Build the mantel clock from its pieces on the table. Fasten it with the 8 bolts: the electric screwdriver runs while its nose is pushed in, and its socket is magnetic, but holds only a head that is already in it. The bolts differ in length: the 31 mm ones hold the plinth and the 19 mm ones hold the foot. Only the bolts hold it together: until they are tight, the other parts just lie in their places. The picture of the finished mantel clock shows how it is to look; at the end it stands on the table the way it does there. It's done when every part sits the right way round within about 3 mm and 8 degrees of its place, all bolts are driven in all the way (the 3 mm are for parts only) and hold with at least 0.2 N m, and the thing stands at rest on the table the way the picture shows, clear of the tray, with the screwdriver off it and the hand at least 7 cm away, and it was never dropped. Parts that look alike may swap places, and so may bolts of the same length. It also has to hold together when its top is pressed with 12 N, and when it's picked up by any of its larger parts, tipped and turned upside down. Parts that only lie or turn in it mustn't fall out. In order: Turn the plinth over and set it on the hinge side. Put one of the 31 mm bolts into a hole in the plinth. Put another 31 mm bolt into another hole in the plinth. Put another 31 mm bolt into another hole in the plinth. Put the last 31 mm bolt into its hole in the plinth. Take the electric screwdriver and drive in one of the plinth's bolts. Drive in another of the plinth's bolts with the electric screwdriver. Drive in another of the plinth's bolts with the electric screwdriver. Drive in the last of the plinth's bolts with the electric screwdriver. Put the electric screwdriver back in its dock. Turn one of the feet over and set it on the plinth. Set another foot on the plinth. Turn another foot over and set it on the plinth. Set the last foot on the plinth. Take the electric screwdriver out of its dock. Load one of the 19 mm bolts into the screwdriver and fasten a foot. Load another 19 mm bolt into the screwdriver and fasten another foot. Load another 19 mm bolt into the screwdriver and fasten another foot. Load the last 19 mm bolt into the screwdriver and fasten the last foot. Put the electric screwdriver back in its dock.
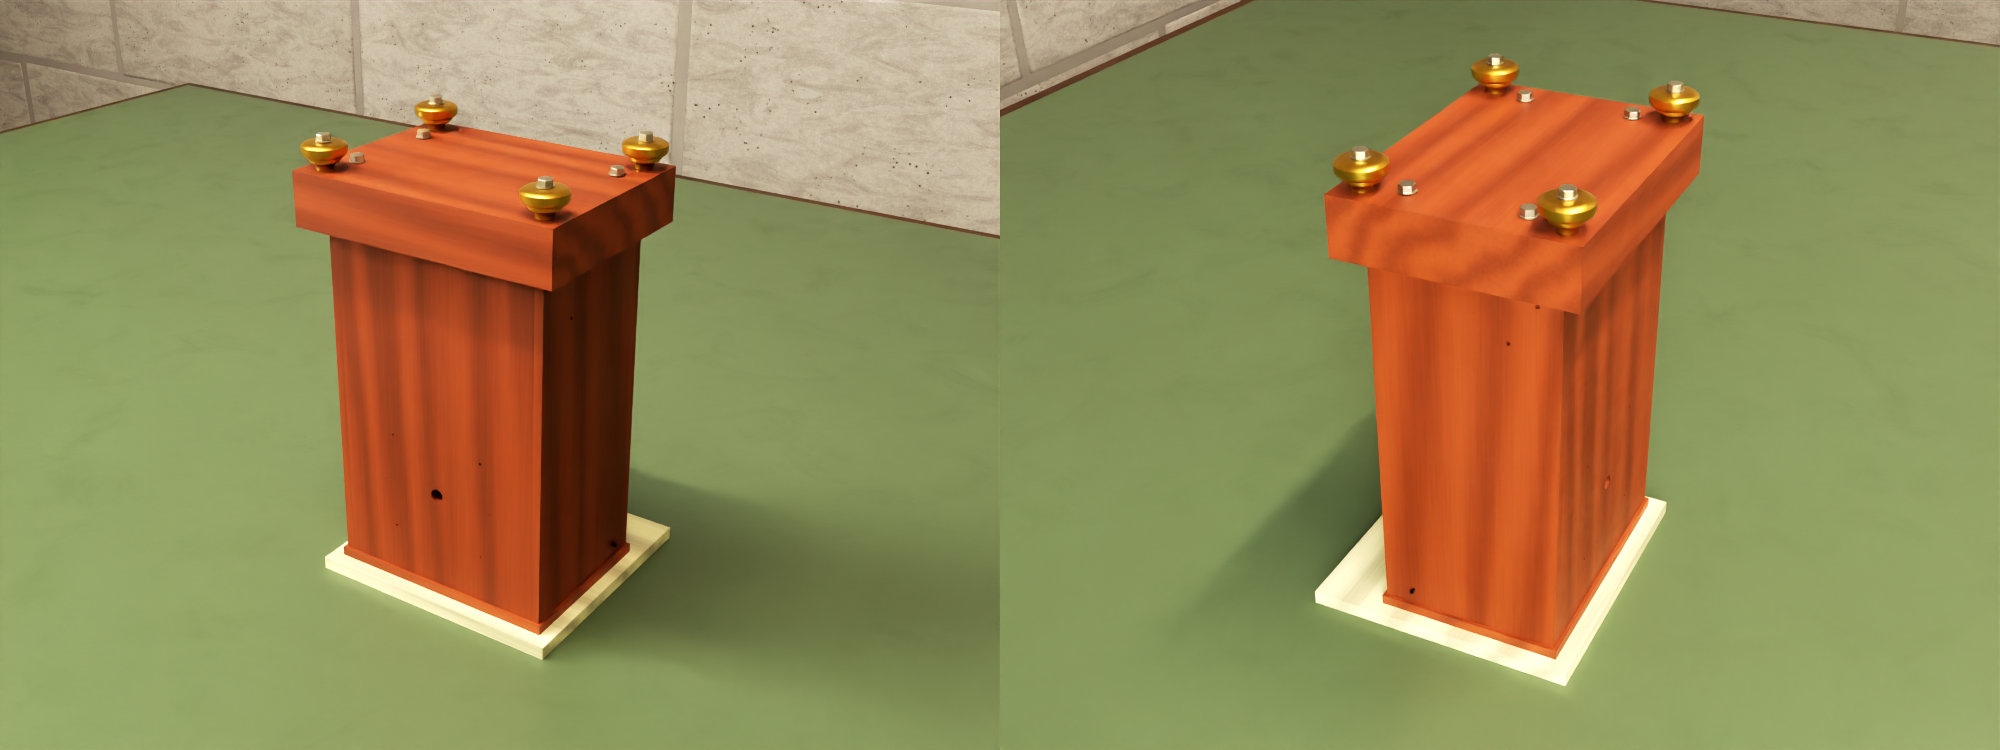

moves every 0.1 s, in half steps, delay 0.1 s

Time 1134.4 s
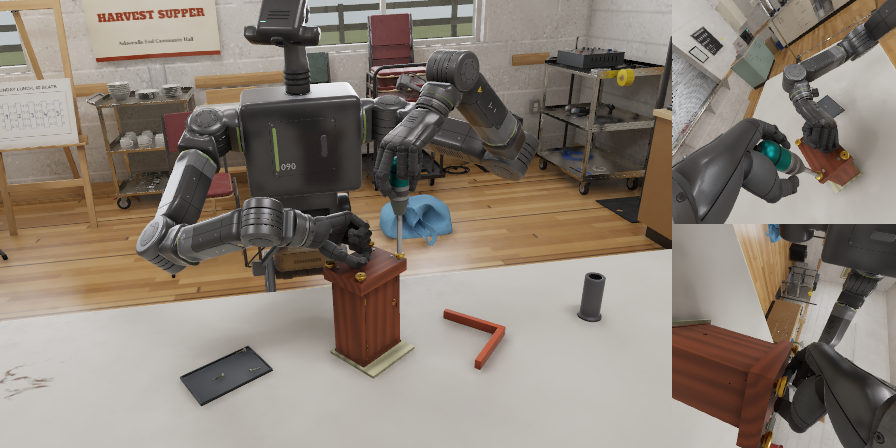C524 R512619466583550474530500595000t517537606i518557608m506543574r490540566l479539559e408618495 L526584470497600494580506560040t515480624i524426625m506426626r490459566l479461559e591587525

hold
hold
Rt503502500i500501500
hold
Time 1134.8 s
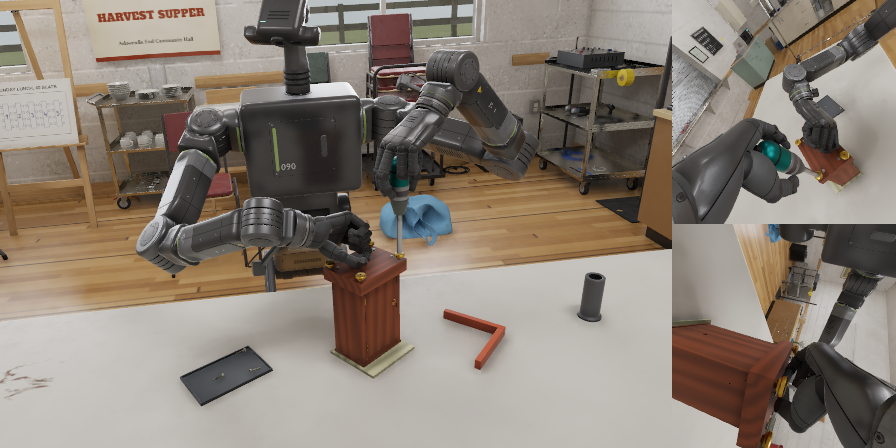C524 R512619466583550474530500595000t517537606i518557608m506543574r490540566l479539559e408618495 L526584470497600494580506560040t515480624i524426625m506426626r490459566l479461559e591587524

hold
R496510503
hold
R496508503 L496498503
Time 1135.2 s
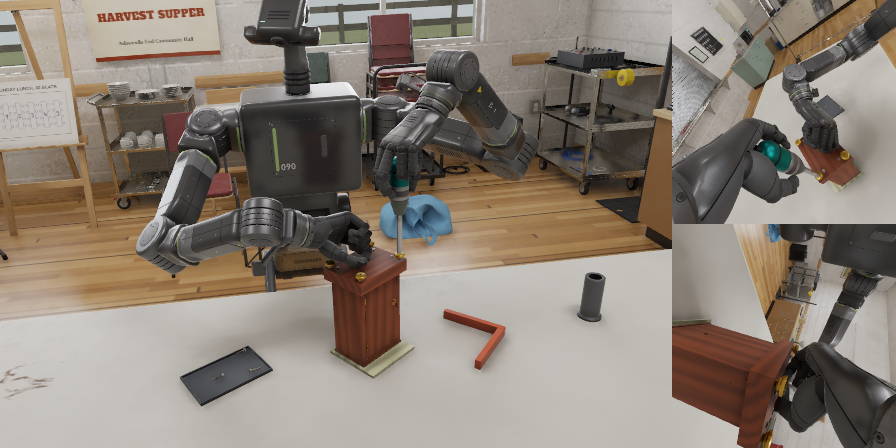C524 R512619466583550474530500595000t517538606i518557608m506543574r490540566l479539559e408618495 L526584470497600494580506560040t515480624i524426625m506426626r490459566l479461559e591587524

Ri500499500 L496502503
R496510503 L495506504
L496504503
hold
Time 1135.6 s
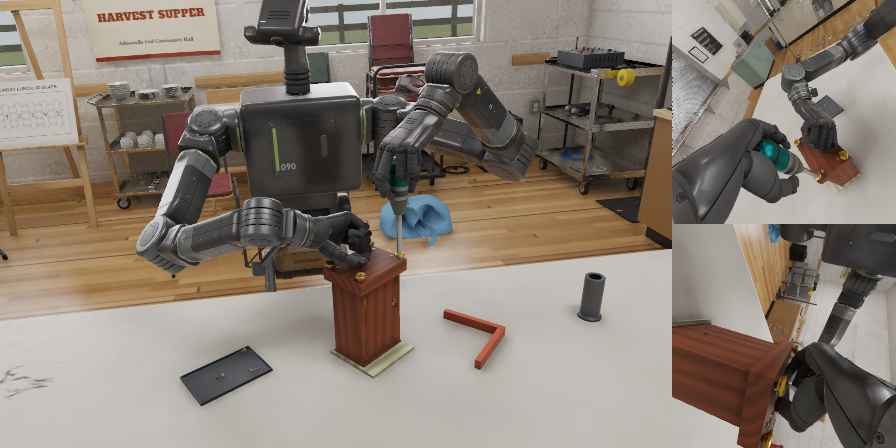C524 R512619466583550474530500595000t517538606i518557608m506543574r490540566l479539559e408618495 L525585470497600494580506560040t515480624i524426625m506426626r490459566l479461559e591588525

Rt503501500
hold
Lt500501500i500499500m500499500
hold
